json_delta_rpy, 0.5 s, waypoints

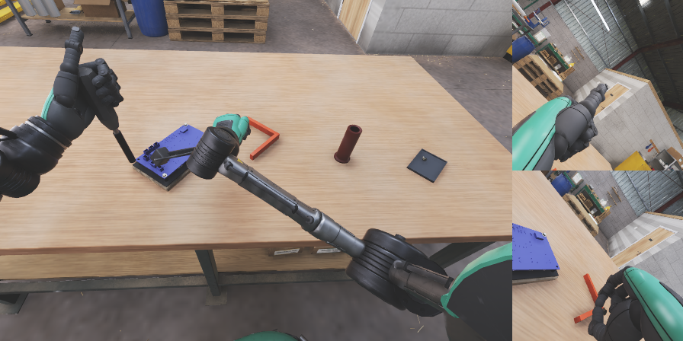R 554 -120 108, 27 -32 -91, 91 -21 35, 0, tips 18 41 105, 19 55 107, 6 45 63, -10 43 56, -22 42 51. L 558 53 312, 9 -98 16, -98 -11 -17, 0, tips 67 -95 80, 22 -40 75, 5 -35 70, -11 -33 68, -29 -43 74. Base. Head -18 42. Camera 140 -26 517, 61 -23 -76, -31 -95 4

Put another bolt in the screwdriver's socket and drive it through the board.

{"right": {"position": {"x": 0.0, "y": 16.7, "z": 5.2}, "rotation": {"roll": -10.6, "pitch": -1.6, "yaw": 10.3}, "thumb": {"thumb_x": 1.0, "thumb_y": 10.1, "thumb_z": -5.0}, "index": {"index_x": 2.9, "index_y": -14.0, "index_z": -12.0}, "middle": {"middle_x": 0.0, "middle_y": 0.1, "middle_z": 0.8}, "ring": {"ring_x": -0.2, "ring_y": 0.2, "ring_z": -0.5}, "little": {"little_x": 0.6, "little_y": -0.8, "little_z": 1.0}}, "left": {"position": {"x": -0.5, "y": -0.1, "z": 0.6}, "rotation": {"roll": 0.3, "pitch": 0.0, "yaw": 0.0}, "thumb": {"thumb_x": -2.0, "thumb_y": -0.5, "thumb_z": 0.2}, "index": {"index_x": 0.1, "index_y": -0.1, "index_z": -2.0}, "middle": {"middle_x": 0.0, "middle_y": -1.6, "middle_z": -4.3}, "ring": {"ring_x": 0.0, "ring_y": -1.4, "ring_z": -4.5}, "little": {"little_x": 0.0, "little_y": 0.1, "little_z": -1.4}}}
